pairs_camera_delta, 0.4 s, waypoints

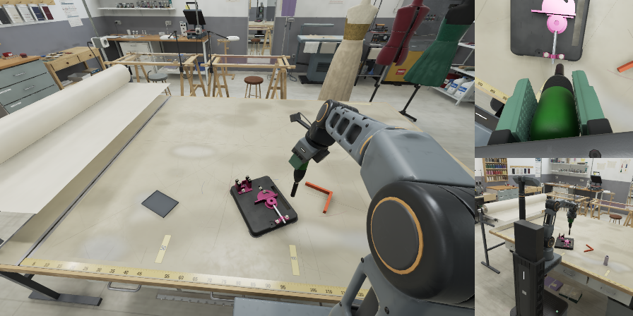R 199 7 607, -20 56 81, 79 -40 47, 36. Base. Camera 1502, 0 -77 -64

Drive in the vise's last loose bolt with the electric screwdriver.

position x=+1 y=+65 z=+57 rotation rx=-0.1 ry=+0.1 rz=-0.1 grip=-9 | base forward=+0 left=+0 turn_left=+0.0
